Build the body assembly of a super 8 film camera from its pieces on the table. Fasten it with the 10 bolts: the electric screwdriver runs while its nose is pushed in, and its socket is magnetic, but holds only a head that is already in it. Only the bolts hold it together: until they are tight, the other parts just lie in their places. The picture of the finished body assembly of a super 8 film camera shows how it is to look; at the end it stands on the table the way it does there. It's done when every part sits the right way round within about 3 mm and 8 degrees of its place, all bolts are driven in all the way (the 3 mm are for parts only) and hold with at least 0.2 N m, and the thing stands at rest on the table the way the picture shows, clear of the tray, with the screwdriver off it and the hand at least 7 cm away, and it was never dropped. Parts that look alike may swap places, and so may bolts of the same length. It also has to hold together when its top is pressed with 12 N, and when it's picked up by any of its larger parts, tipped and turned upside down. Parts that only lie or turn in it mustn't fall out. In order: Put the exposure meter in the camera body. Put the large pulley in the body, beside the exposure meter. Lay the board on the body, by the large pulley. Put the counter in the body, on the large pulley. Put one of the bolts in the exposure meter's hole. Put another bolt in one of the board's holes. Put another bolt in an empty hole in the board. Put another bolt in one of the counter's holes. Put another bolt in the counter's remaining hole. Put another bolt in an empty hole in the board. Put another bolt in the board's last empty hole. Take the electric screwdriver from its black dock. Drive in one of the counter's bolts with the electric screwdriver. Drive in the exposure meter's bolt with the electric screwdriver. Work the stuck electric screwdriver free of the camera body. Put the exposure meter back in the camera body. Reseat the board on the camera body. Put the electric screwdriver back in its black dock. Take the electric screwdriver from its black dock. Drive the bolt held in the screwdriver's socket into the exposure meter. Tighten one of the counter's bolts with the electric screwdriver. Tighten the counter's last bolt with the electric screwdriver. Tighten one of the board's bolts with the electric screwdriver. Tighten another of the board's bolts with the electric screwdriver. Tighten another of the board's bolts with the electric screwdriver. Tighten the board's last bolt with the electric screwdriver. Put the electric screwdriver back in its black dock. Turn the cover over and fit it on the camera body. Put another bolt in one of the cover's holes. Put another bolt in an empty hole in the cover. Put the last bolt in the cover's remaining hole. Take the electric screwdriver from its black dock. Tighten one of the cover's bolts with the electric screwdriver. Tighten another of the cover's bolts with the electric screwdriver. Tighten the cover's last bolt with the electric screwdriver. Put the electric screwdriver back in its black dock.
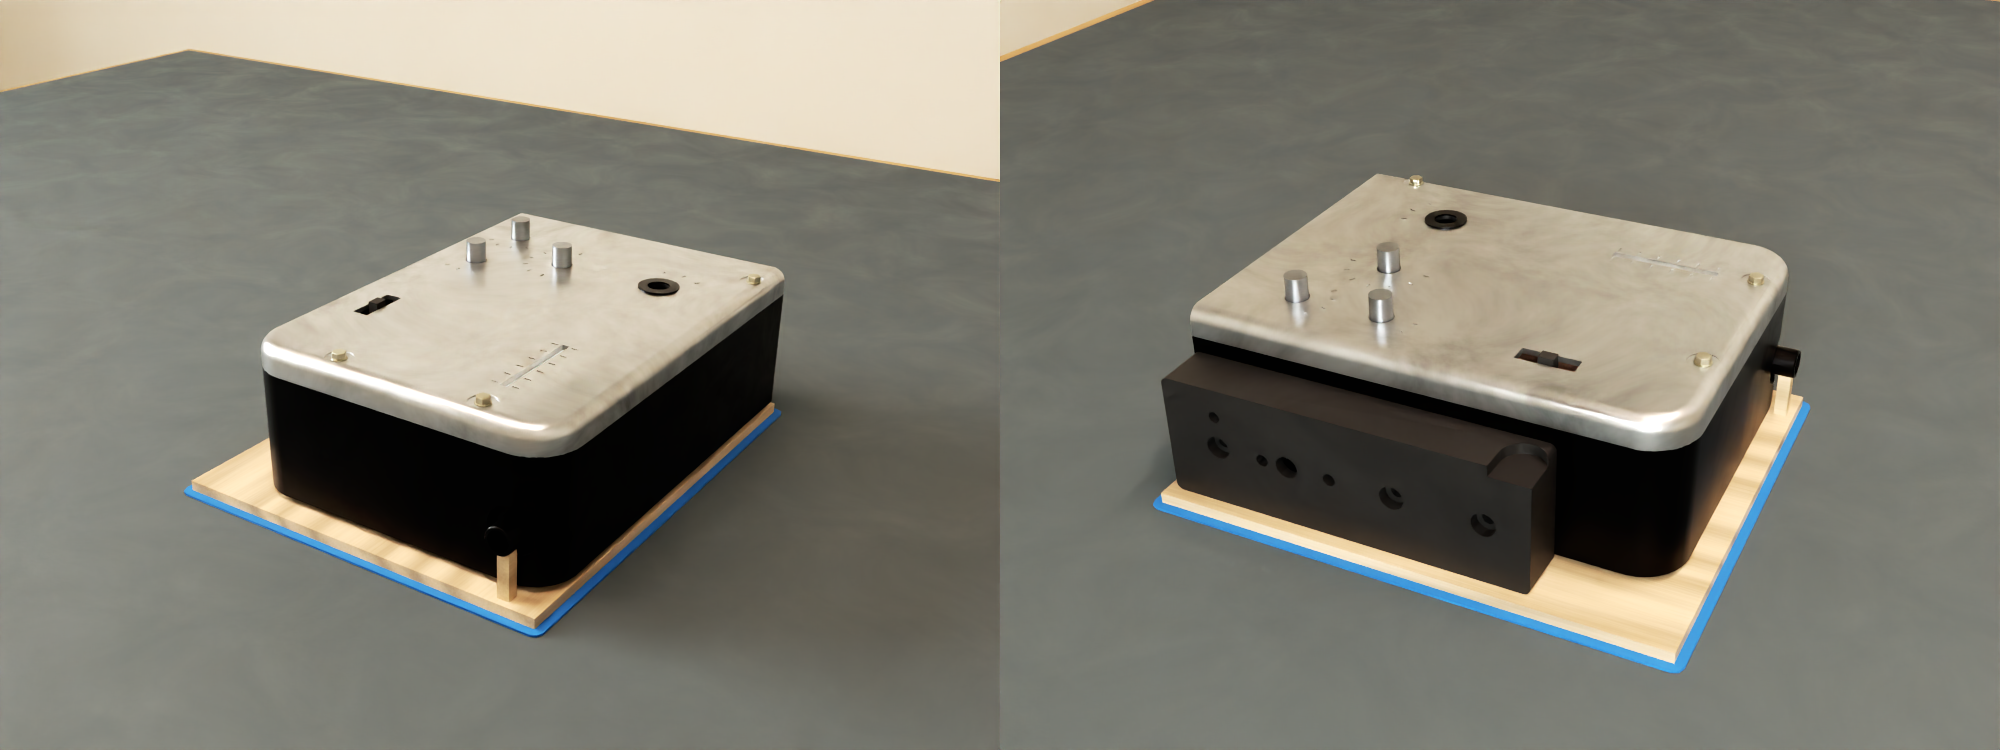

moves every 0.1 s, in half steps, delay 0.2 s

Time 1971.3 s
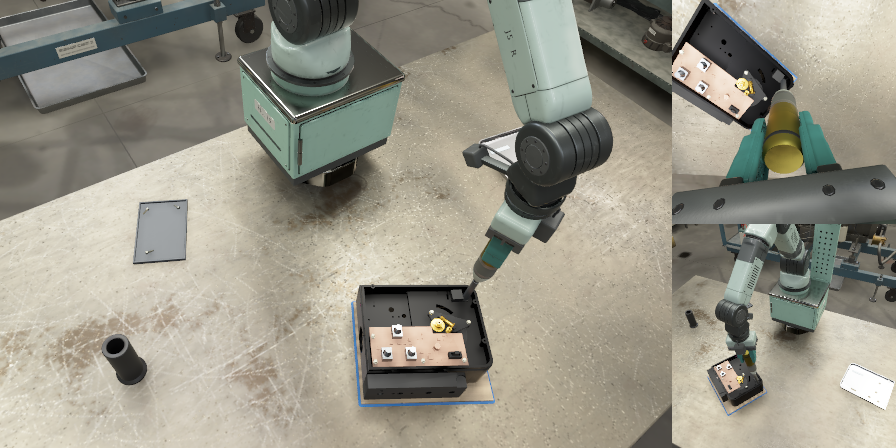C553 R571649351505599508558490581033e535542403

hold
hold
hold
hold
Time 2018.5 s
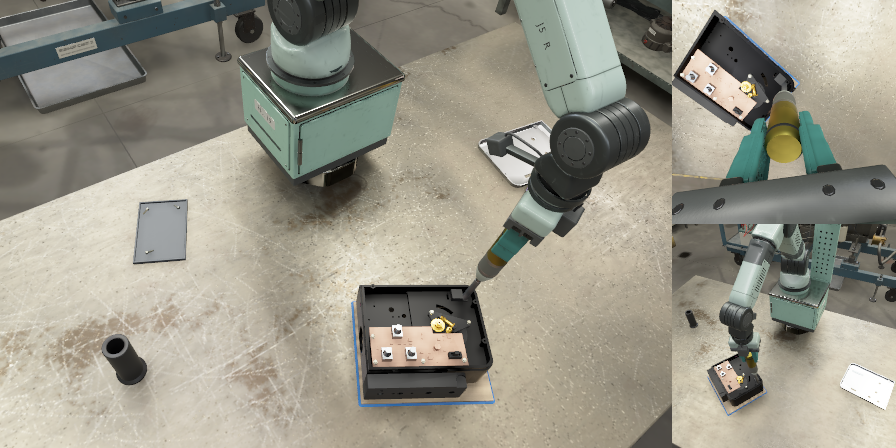C553 R573646352495599509559496581033e540544405

hold
hold
hold
hold
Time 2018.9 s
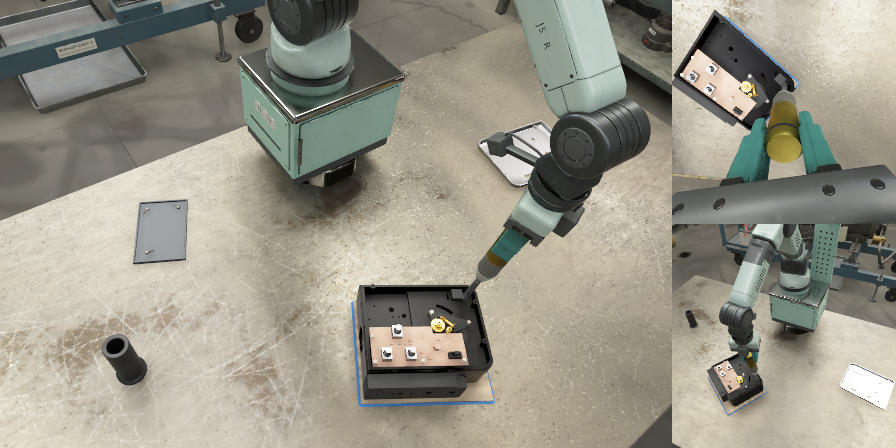C553 R573646352495599509559496581033e540544405

hold
R502498499499500498514
R502498499498500497508
R500500500
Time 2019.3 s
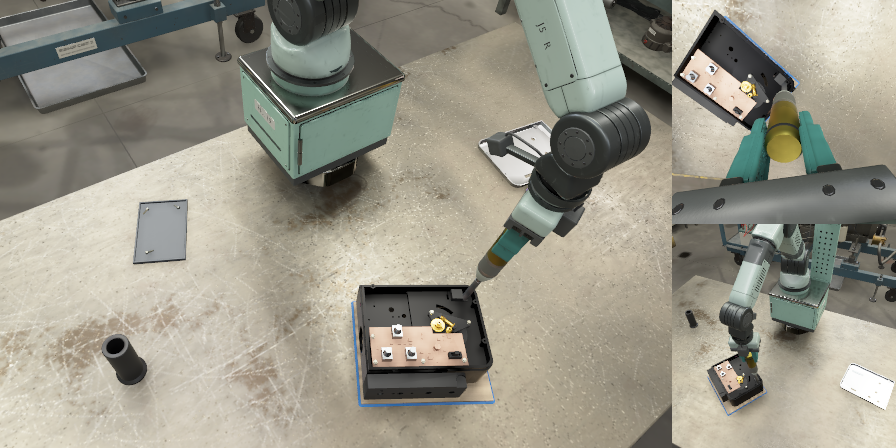C553 R573646352495599509559496581033e540544405

hold
hold
hold
hold
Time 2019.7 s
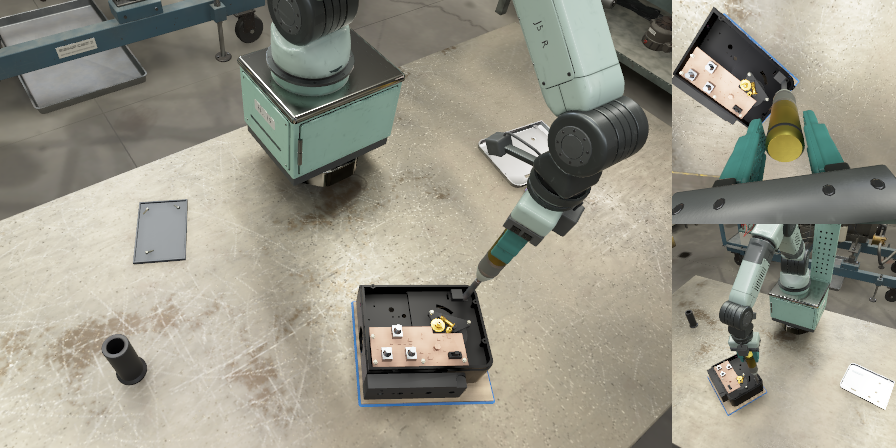C553 R573646352496600508559496581041e539543405

hold
hold
hold
hold
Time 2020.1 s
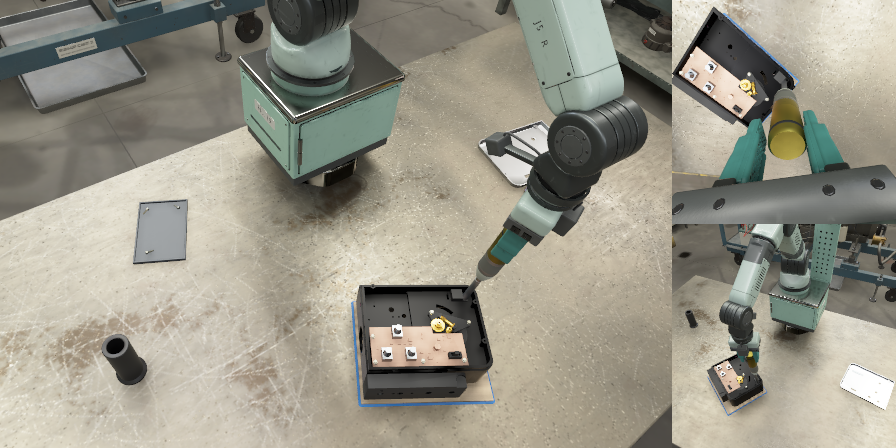C553 R573646352496600508559496581041e539543405

hold
hold
hold
hold
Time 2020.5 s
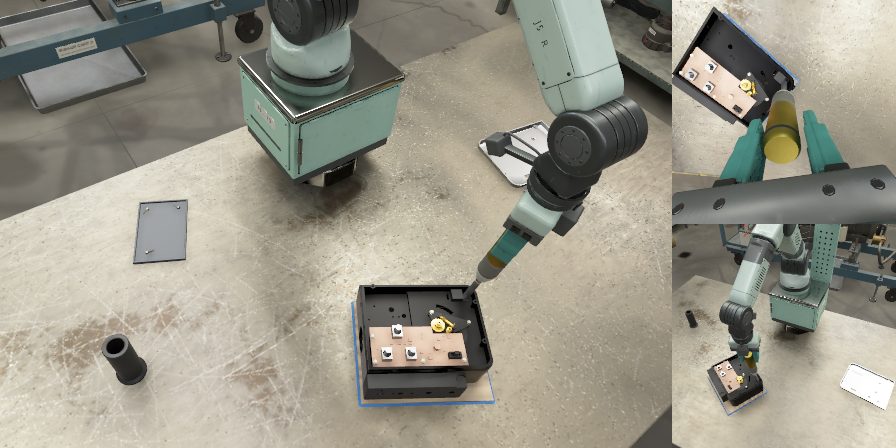C553 R573646352496600508559496581041e539543405

hold
hold
hold
hold
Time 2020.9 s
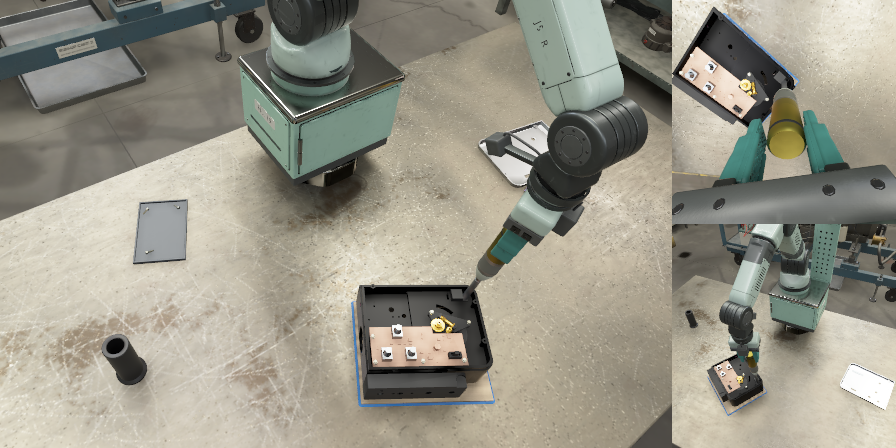C553 R573646352496600508559496581041e539543405

hold
hold
hold
hold
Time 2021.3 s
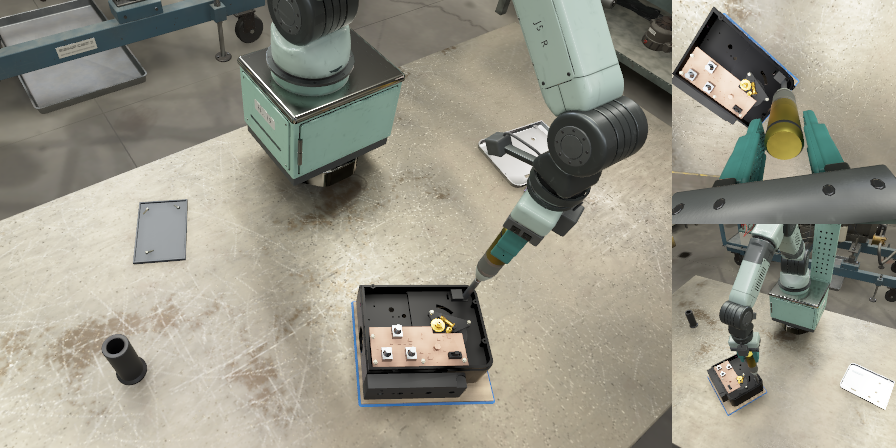C553 R573646352496600508559496581041e539543405

hold
hold
hold
hold
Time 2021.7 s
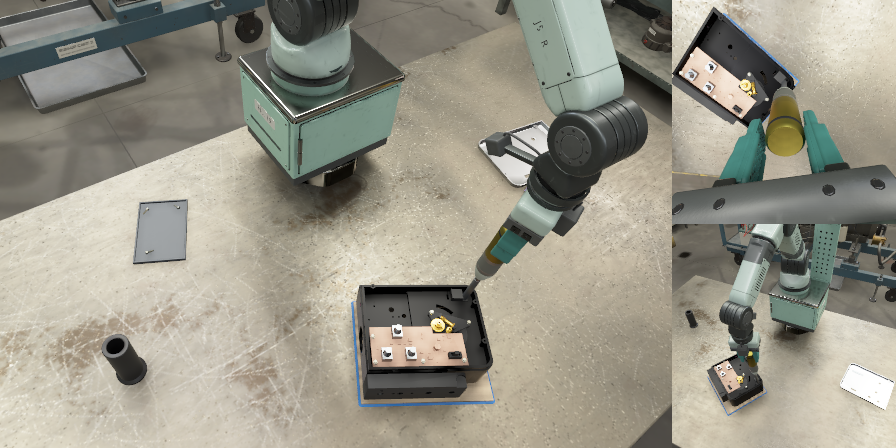C553 R573646352496600508559496581041e539543405

hold
hold
hold
hold
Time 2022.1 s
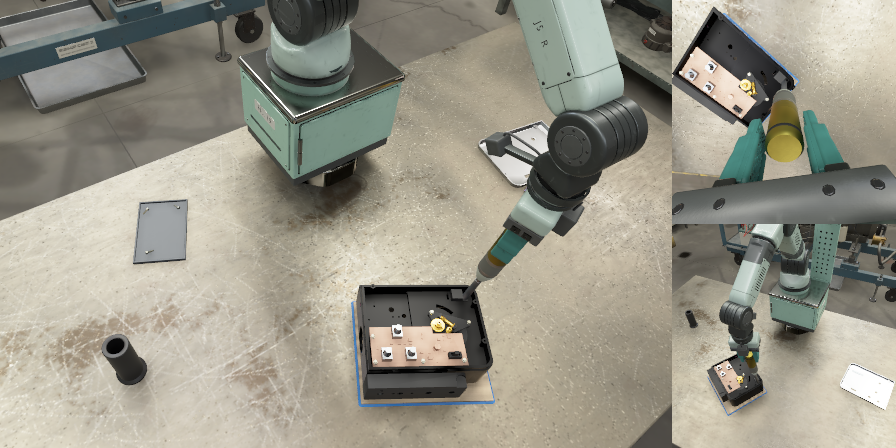C553 R573646352496600508559496581041e539543405

hold
hold
hold
hold
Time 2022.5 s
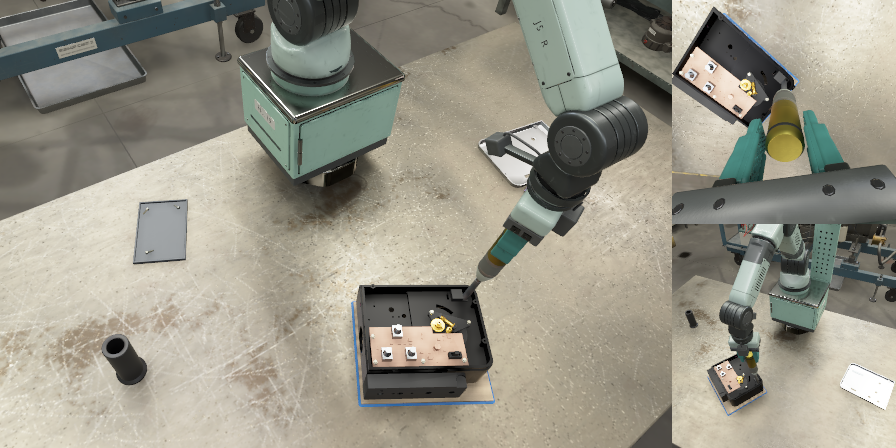C553 R573646352496600508559496581041e539543405

hold
hold
hold
hold
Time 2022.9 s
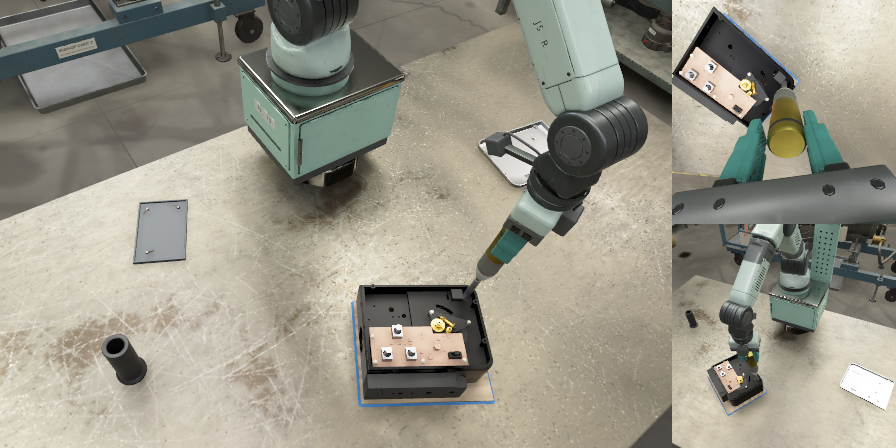C553 R573646352496600508559496581041e539543405

hold
hold
hold
hold
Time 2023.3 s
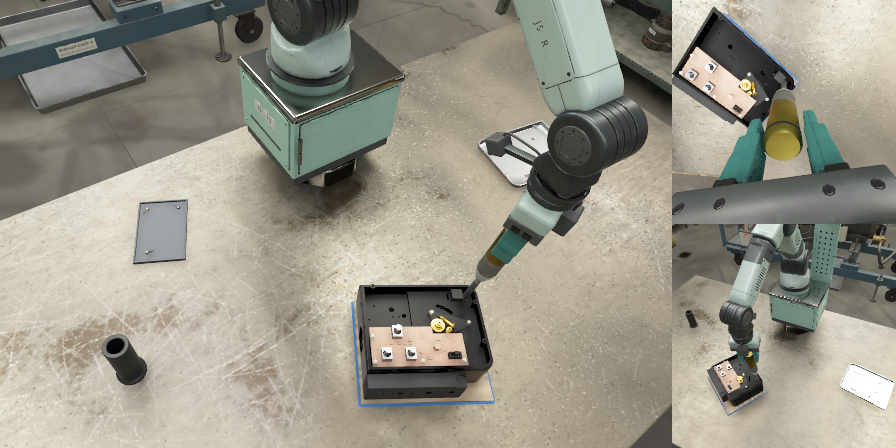C553 R573646352496600508559496581041e539543405

hold
hold
hold
hold
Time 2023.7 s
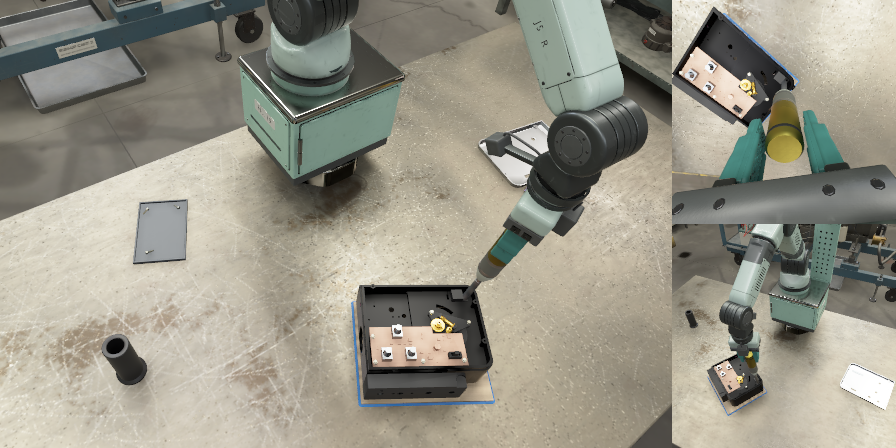C553 R573646352496600508559496581041e539543405

hold
hold
hold
hold
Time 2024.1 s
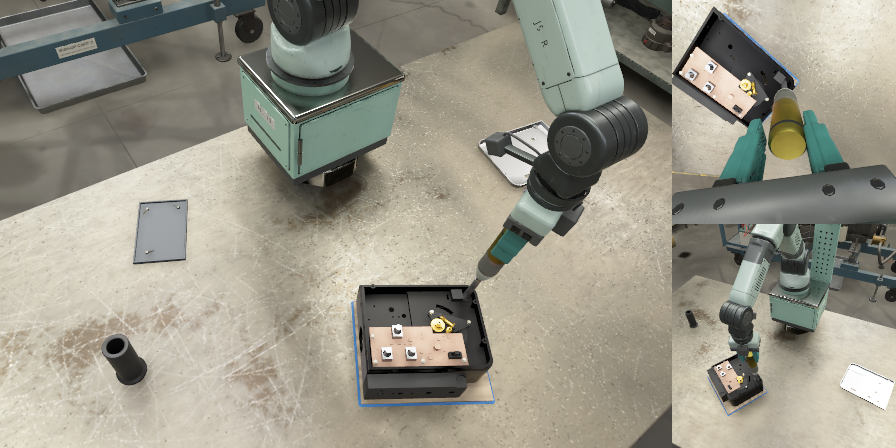C553 R573646352496600508559496581041e539543405

hold
hold
hold
R500502500
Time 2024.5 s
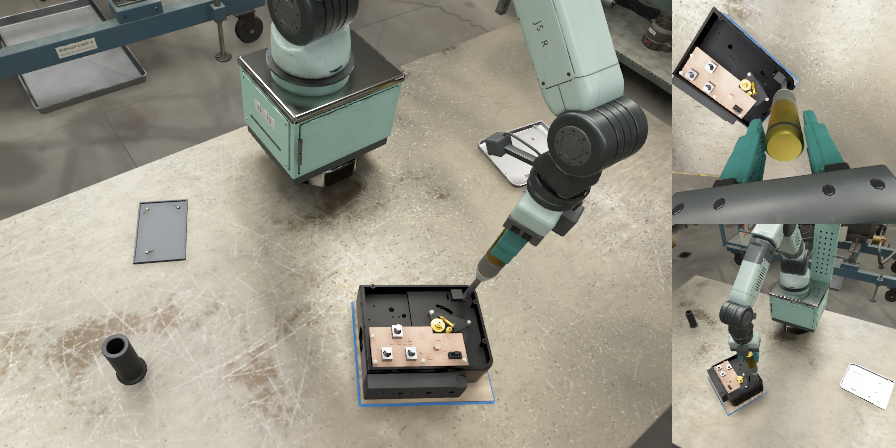C553 R573646352496600508559496581041e539543405

R500506500
R499510503
R499510503
R500508500
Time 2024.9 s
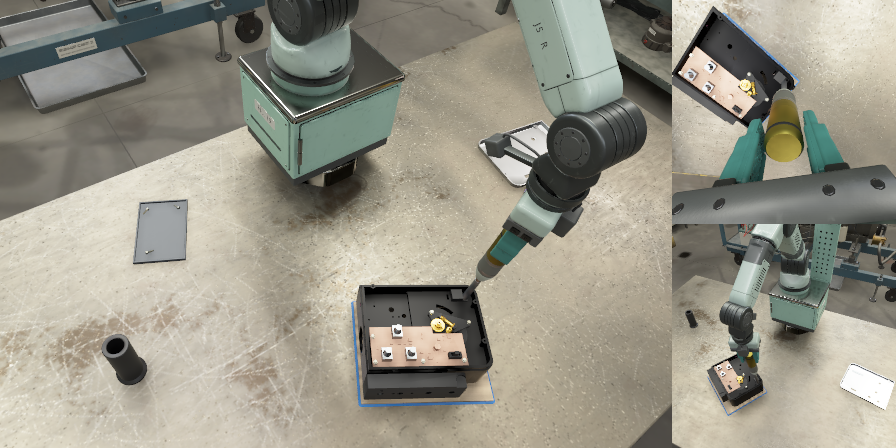C553 R573647352496600508559496581041e539543405

R500508500500498500500
R498508501
R498508501
R500508500
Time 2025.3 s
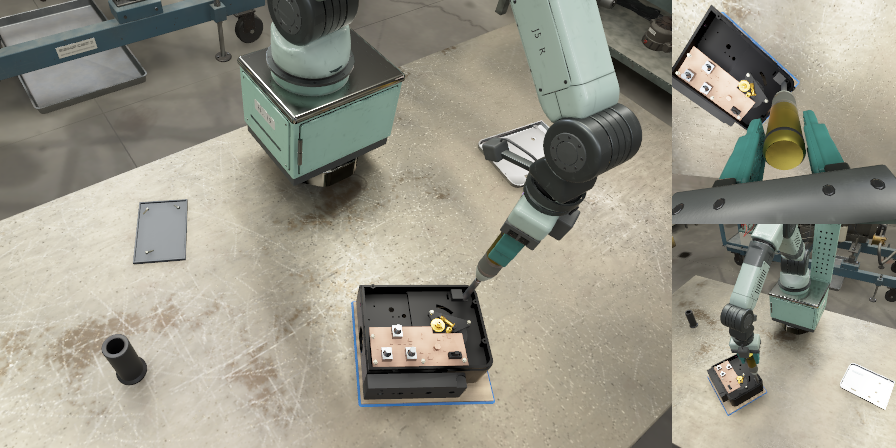C553 R573648352496600508558496581041e540544404

R501508502
R498508501
R498510501
R500510500
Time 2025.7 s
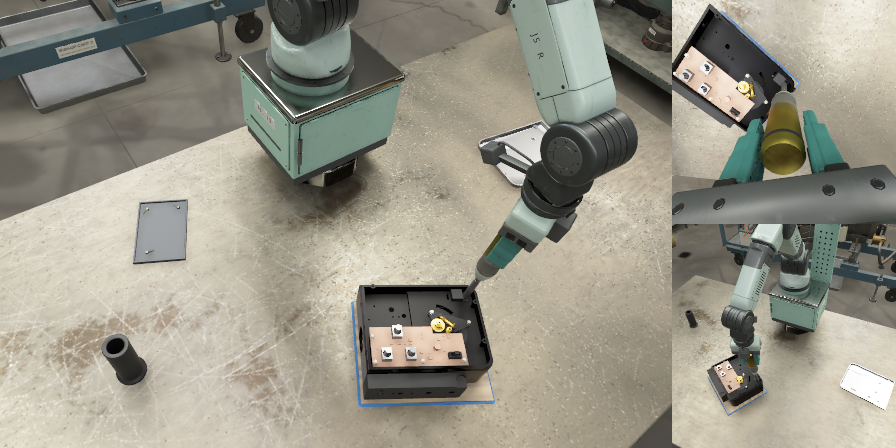C553 R573650352496600508558496582041e540545404

R501508502
R500508500
R498508501
R498508501
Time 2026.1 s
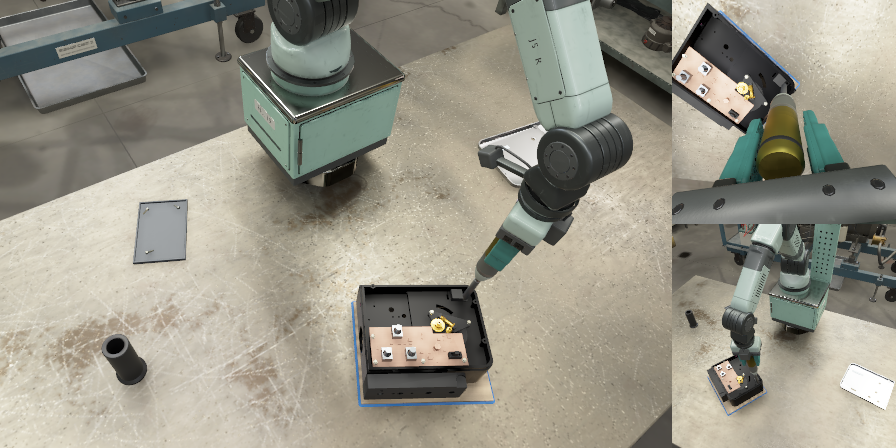C553 R573652353496600508558496581041e540545403

R501508502500498500500
R501510502
R498508501
R500504500
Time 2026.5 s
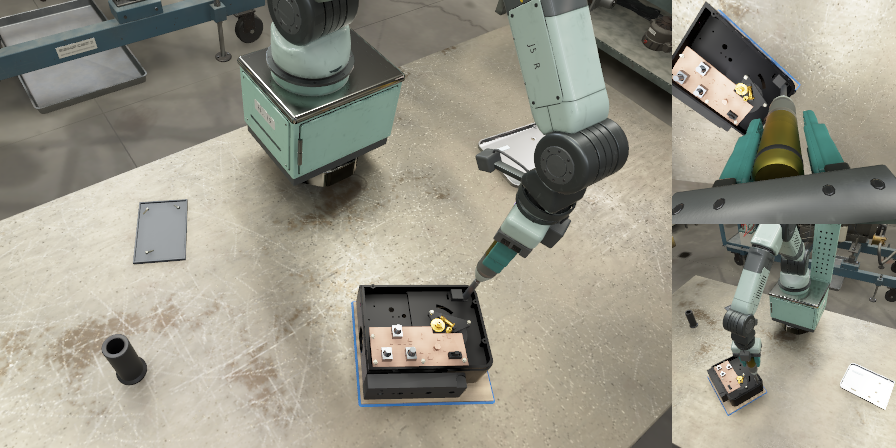C553 R573654353496600508557496582041e541546403

R500502500
hold
hold
hold
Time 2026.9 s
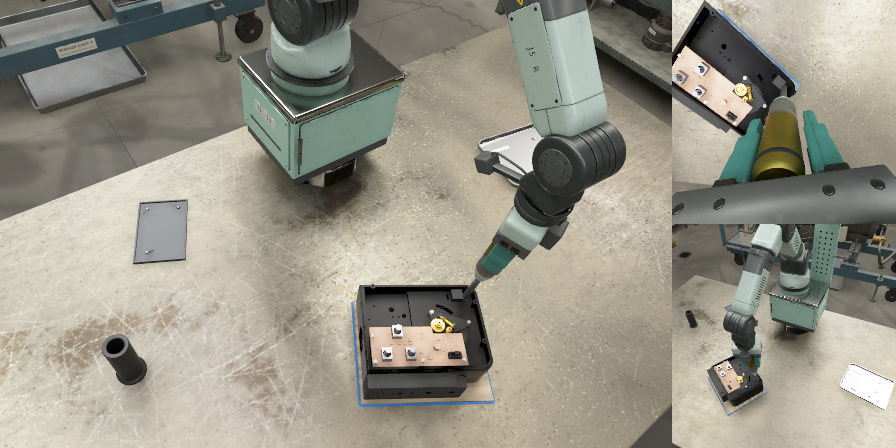C553 R573655353496600508557496582041e541546403

hold
hold
hold
hold
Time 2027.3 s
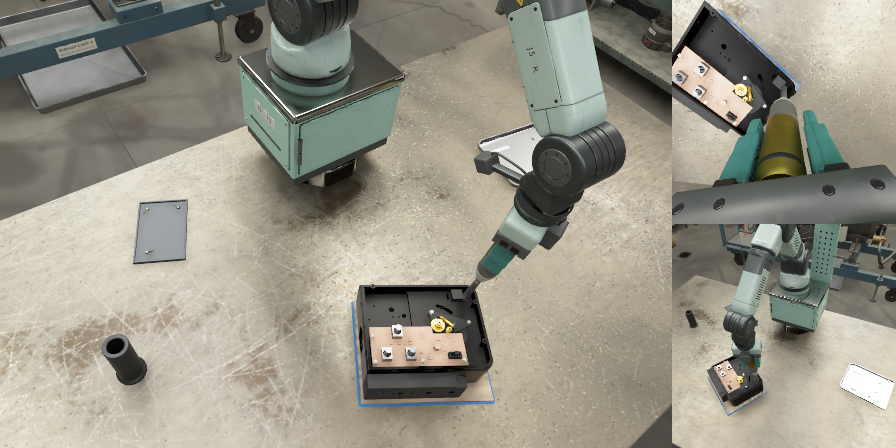C553 R573655353496600508557496582041e541546403

hold
hold
hold
hold
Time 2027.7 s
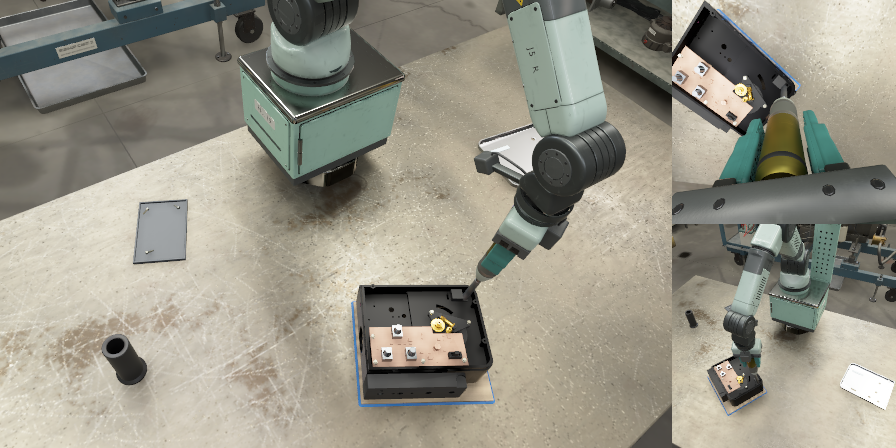C553 R573655353496600508557496582041e541546403

hold
hold
hold
hold
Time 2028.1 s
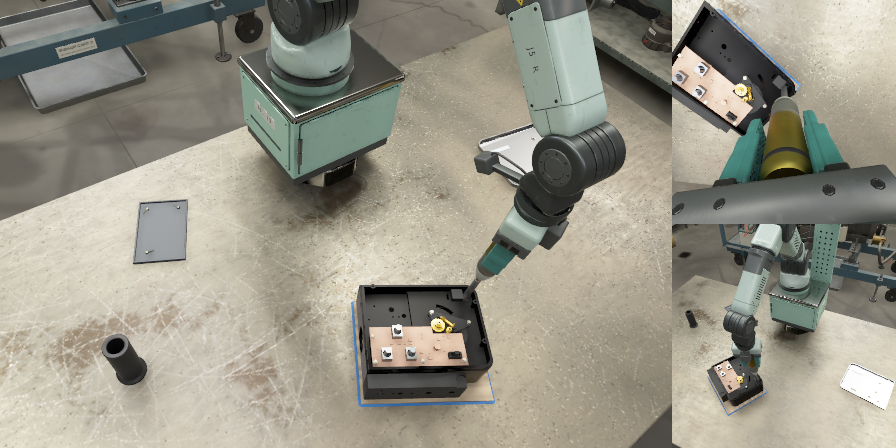C553 R573655353496600508557496582041e541546403

hold
R500500500500500500460
hold
hold
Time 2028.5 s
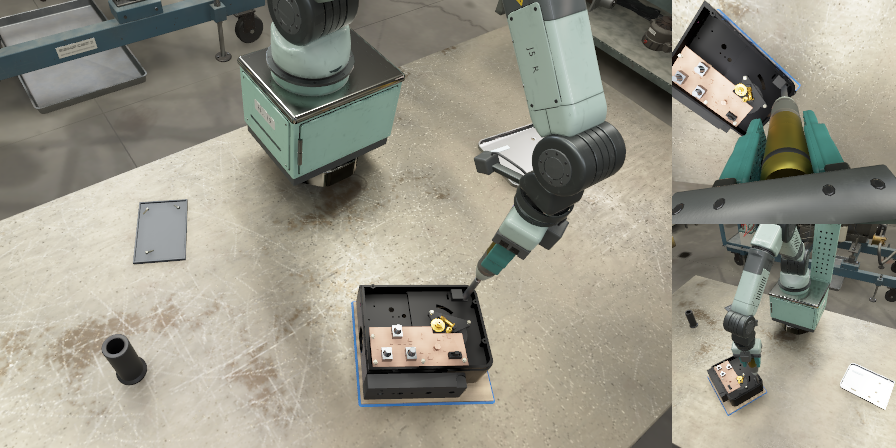C553 R573655353496600508557496582041e541546403

hold
hold
hold
hold
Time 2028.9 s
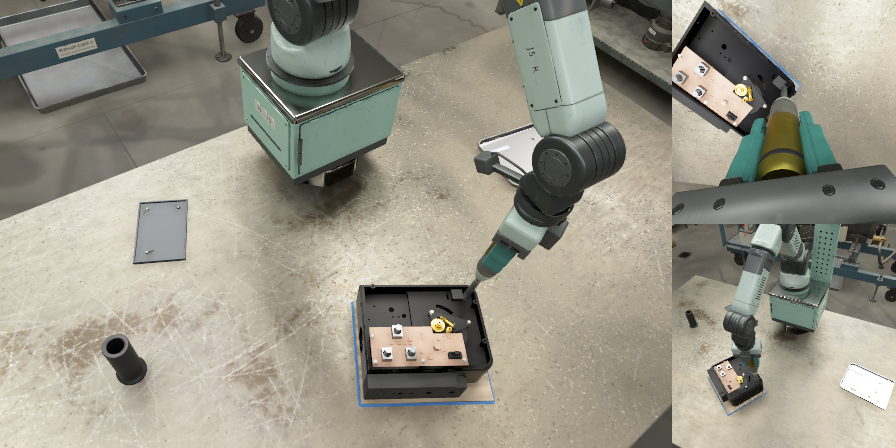C553 R573655353496600508557496582034e541546402

hold
hold
hold
hold
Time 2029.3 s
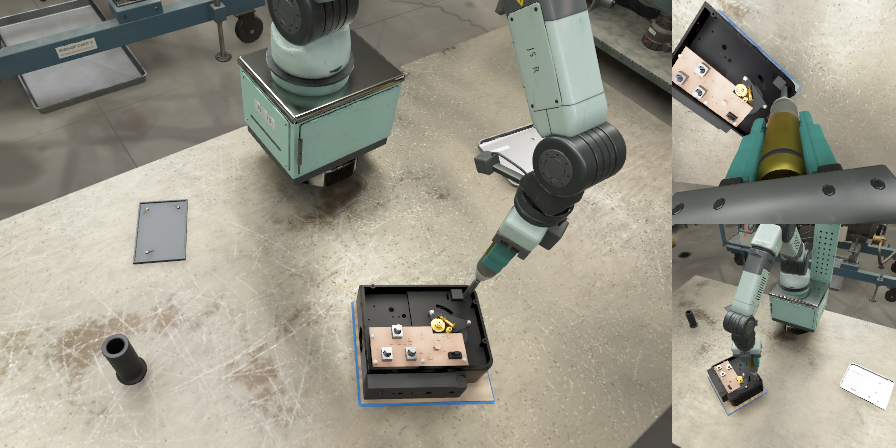C553 R573655353496600508557496582034e541546402

hold
hold
hold
hold
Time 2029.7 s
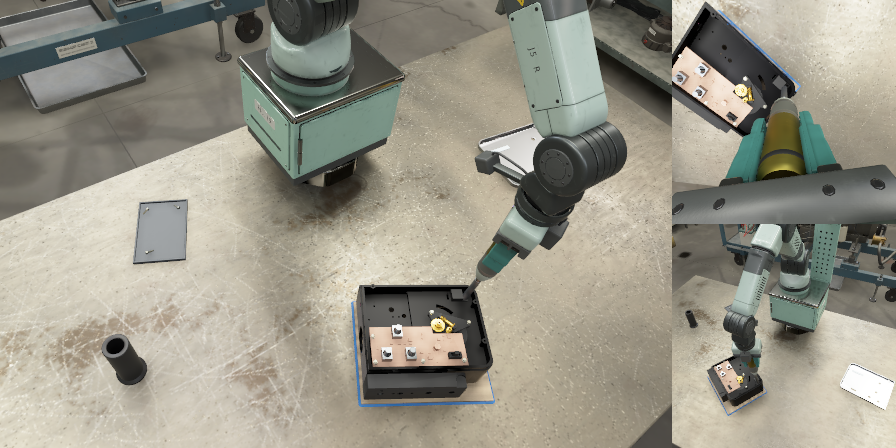C553 R573655353496600508557496582034e541546403

hold
hold
R500498500
R500498500
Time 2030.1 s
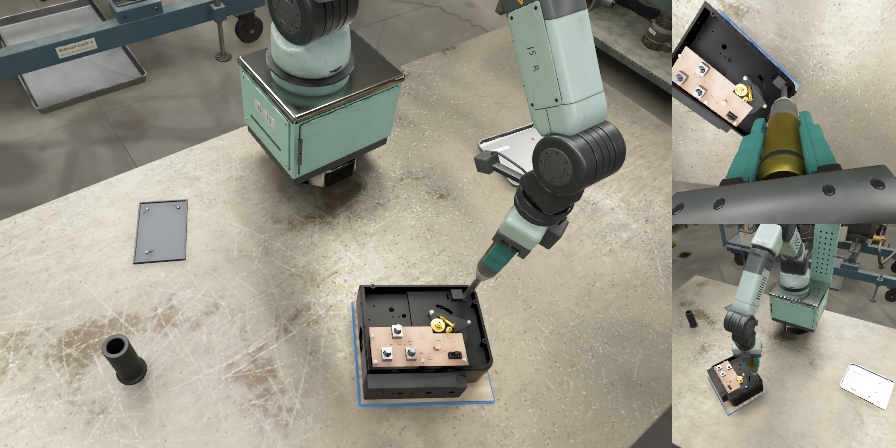C553 R573655353496600508557496582033e541546403

hold
hold
hold
hold
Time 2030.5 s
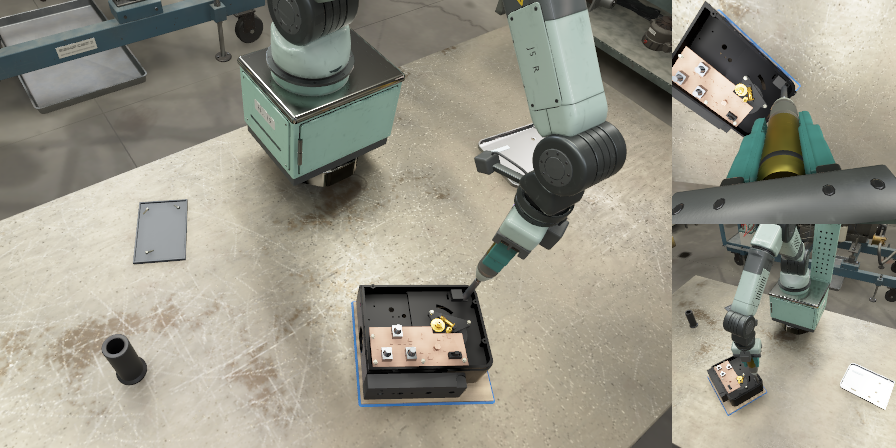C553 R573655353496600508557496582033e541546403

R500502500
hold
R502498499
R503498501499500503500
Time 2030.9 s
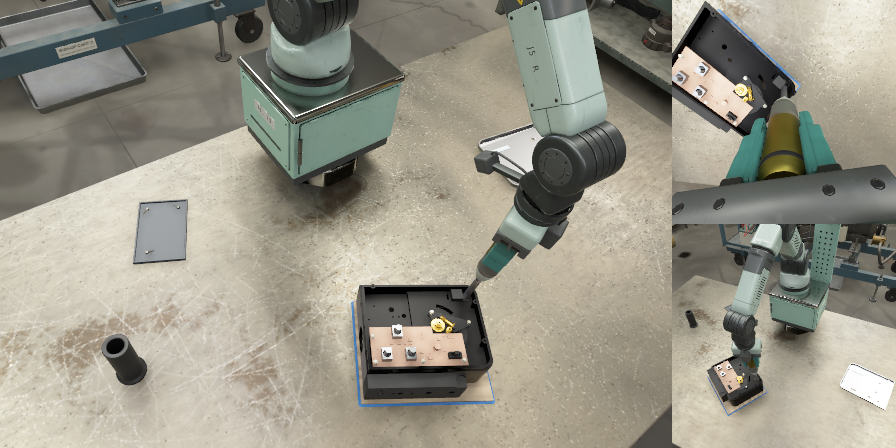C553 R573655353496600508557495582033e541546403

R504498502498500504500
R502498503
R501496502499500503500
R502498503498500504500
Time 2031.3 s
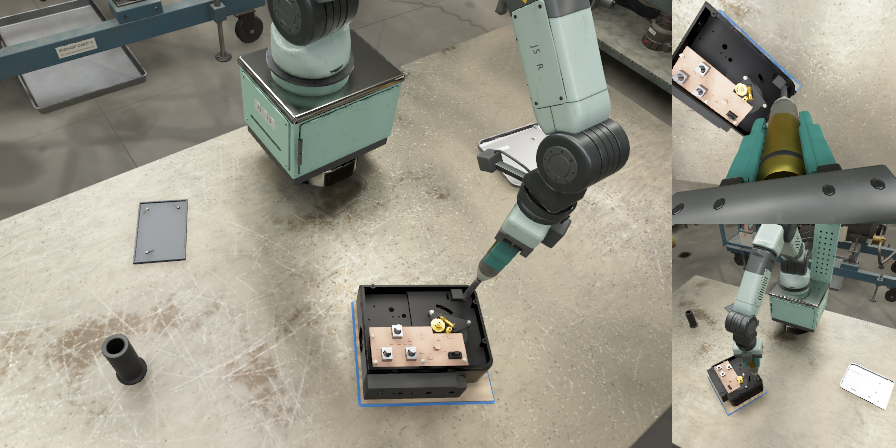C553 R573655353495600507557497582033e542546404

R502496503
R501496502498500504500
R502496503496500505500
R502496503
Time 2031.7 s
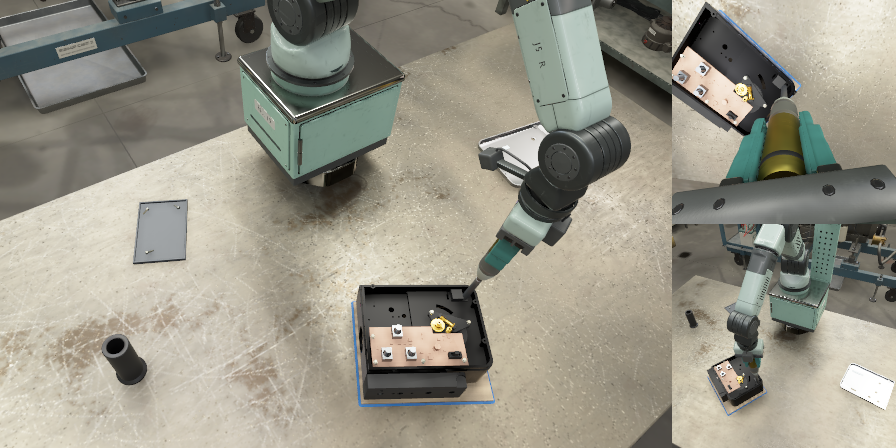C553 R574655354494600506557499582033e542546404

R502496503498498504500
R502496503496498505500
hold
hold
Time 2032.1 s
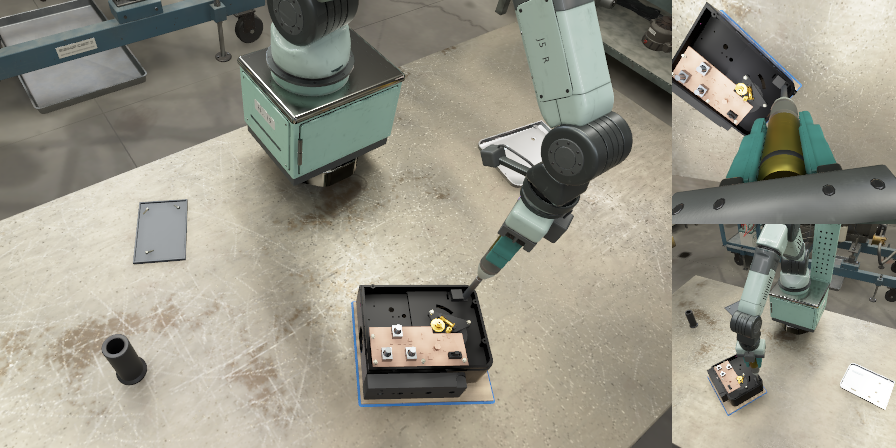C553 R574655354493600504557501582033e543546405

hold
hold
hold
hold
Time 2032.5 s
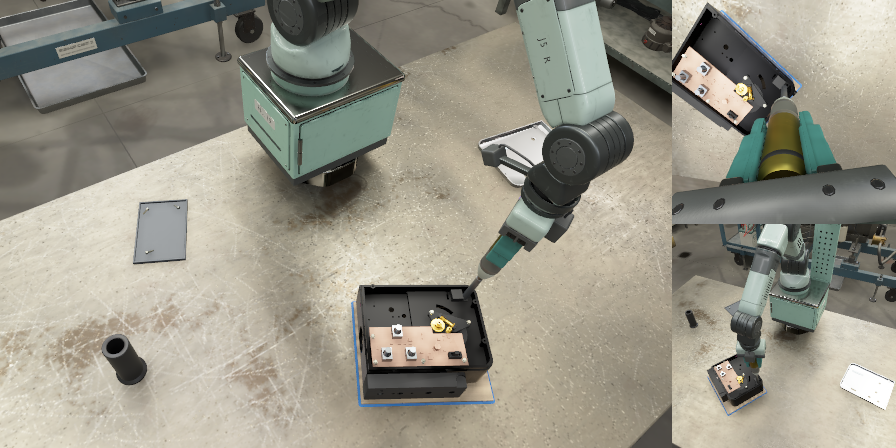C553 R574655354492600504557501582033e543546406

hold
R501498502
hold
hold
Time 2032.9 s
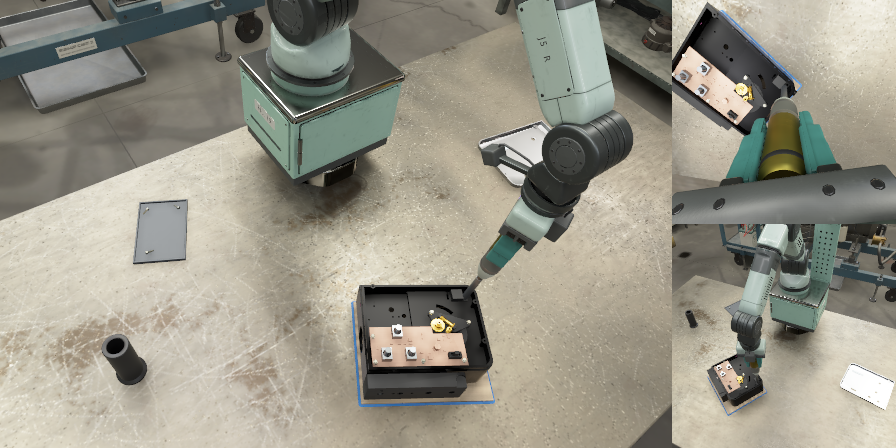C553 R574654355492600504557501582033e543545406

hold
hold
R500498504497500502500
hold
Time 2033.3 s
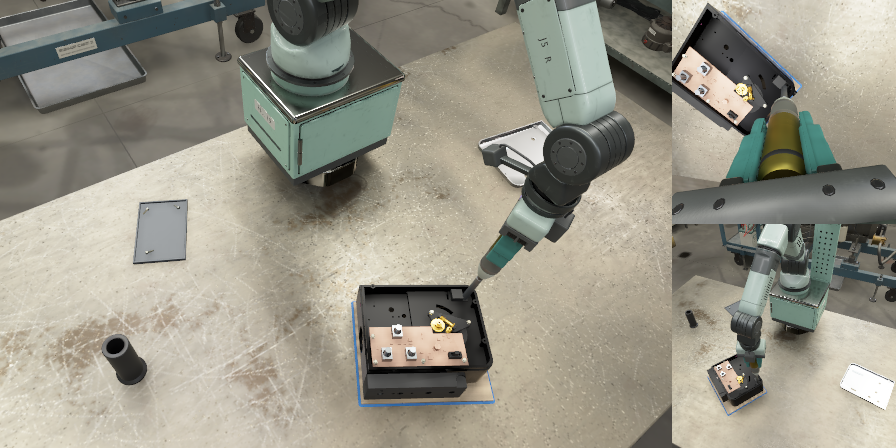C553 R574654355492600504557501582033e544546406

R502502503
R501500502497500499500
R500500504
R503500505496500500500
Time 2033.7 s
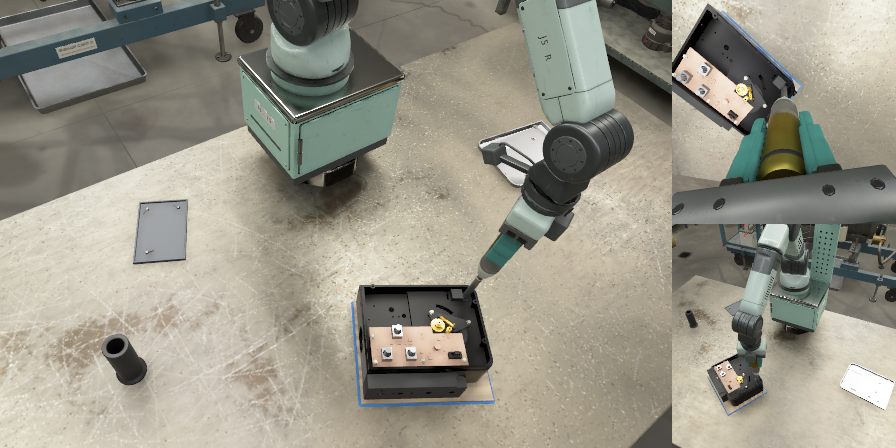C553 R574654355492600503557502582033e543545406

R503500505494500501500
R501500506
R501500506494498499500
R503500508493498500500
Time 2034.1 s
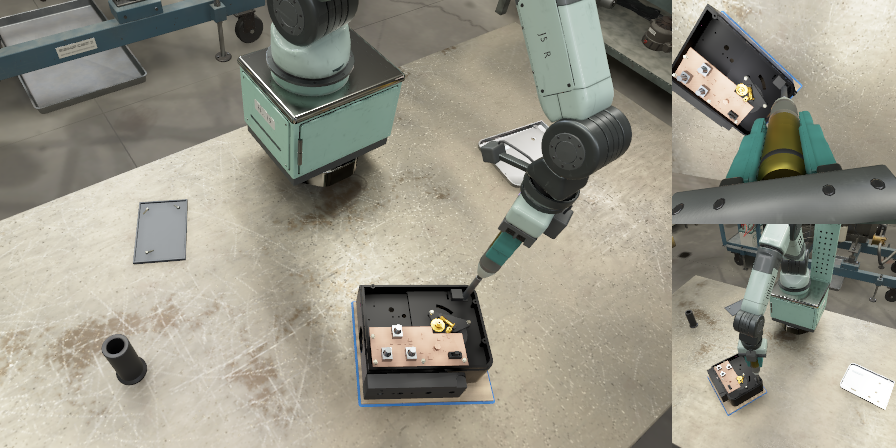C553 R574654355492600502557503582033e544545407

hold
hold
hold
hold
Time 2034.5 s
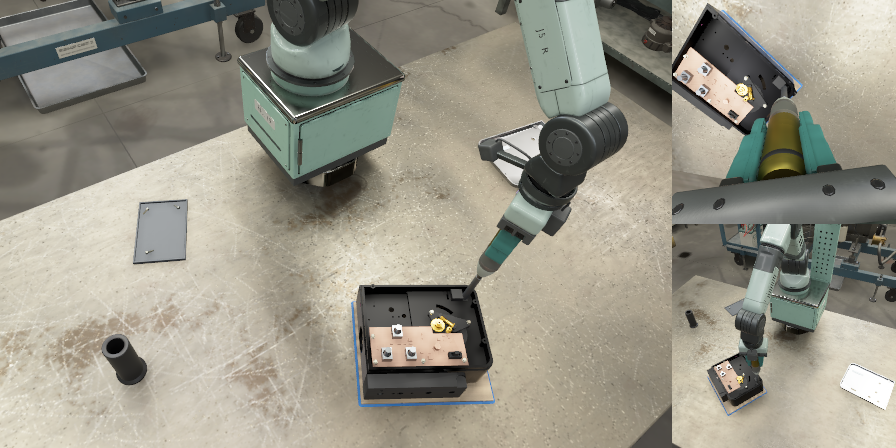C553 R574654356492600501557504582033e543544408

hold
hold
hold
hold
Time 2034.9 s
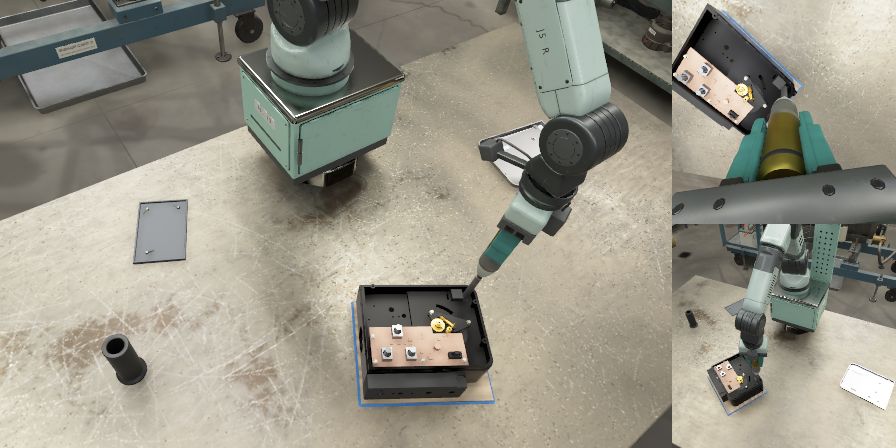C553 R574654356492600501557504582033e543544408

hold
hold
hold
R503500501499500498500
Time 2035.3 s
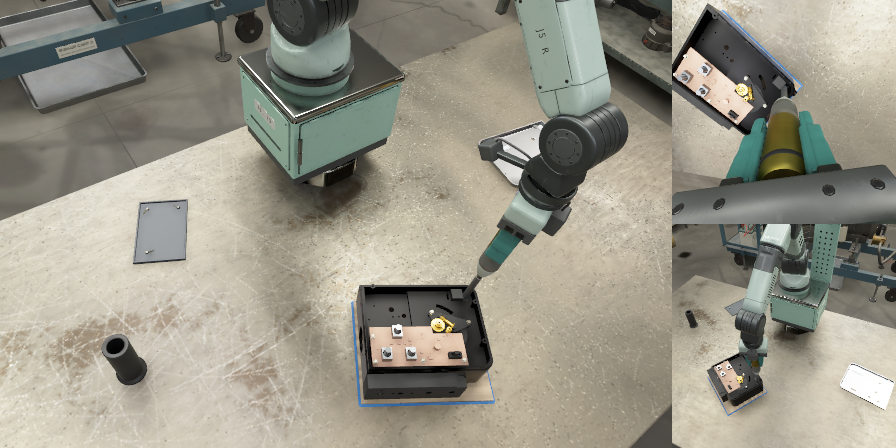C553 R574654356492600501557504582033e543544408

R501500497502500499500
R501500497503500498500
R502500499
R503500501501500497500
